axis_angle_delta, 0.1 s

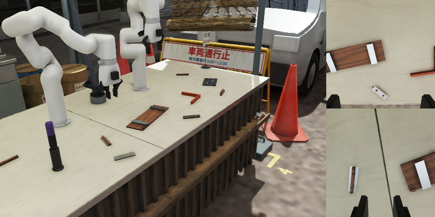R 386 -210 212, -1 -1 -100, 17 98 -1, 31. L 363 148 350, 0 0 -100, 0 100 0, 89. Camera 1491 -1143 757, -58 70 -41, 78 63 -3

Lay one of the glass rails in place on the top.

right position: 0.2 -3.0 -4.4; rotation: 0.01 -0.16 -0.99 3.0
left position: 0.0 0.0 0.0
